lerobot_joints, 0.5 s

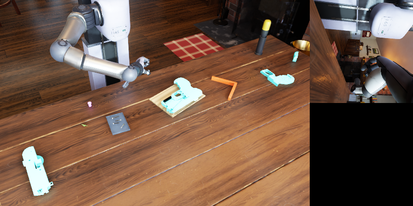R joints 87 44 72 104 -15 -62 -149, 346 46 95, -5 78 -63, -89 25 38, 16, tips 14 20 91, 14 60 91, 5 37 62, -9 34 55. Torso joints 686. Base. Camera 1343 -511 884, -64 38 -67, 51 86 1
{"j1.pos": 87.0, "j2.pos": 44.1, "j3.pos": 71.7, "j4.pos": 103.8, "j5.pos": -15.4, "j6.pos": -62.0, "j7.pos": -148.8, "grip.pos": 20, "thumb_x.pos": 14.1, "thumb_y.pos": 19.6, "thumb_z.pos": 90.7, "index_x.pos": 14.2, "index_y.pos": 59.6, "index_z.pos": 91.3, "middle_x.pos": 5.4, "middle_y.pos": 36.9, "middle_z.pos": 62.3, "ring_x.pos": -8.6, "ring_y.pos": 34.1, "ring_z.pos": 55.3, "t1.pos": 685.7, "forward.pos": 0.0, "left.pos": 0.0, "turn_left.pos": 0.0}

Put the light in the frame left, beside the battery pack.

{"j1.pos": 91.6, "j2.pos": 51.1, "j3.pos": 68.1, "j4.pos": 109.8, "j5.pos": -17.2, "j6.pos": -56.4, "j7.pos": -140.8, "grip.pos": 20, "thumb_x.pos": 14.1, "thumb_y.pos": 19.0, "thumb_z.pos": 90.7, "index_x.pos": 14.2, "index_y.pos": 59.6, "index_z.pos": 91.2, "middle_x.pos": 5.4, "middle_y.pos": 37.1, "middle_z.pos": 61.5, "ring_x.pos": -8.6, "ring_y.pos": 34.1, "ring_z.pos": 54.7, "t1.pos": 685.7, "forward.pos": -0.1, "left.pos": 0.0, "turn_left.pos": 0.0}
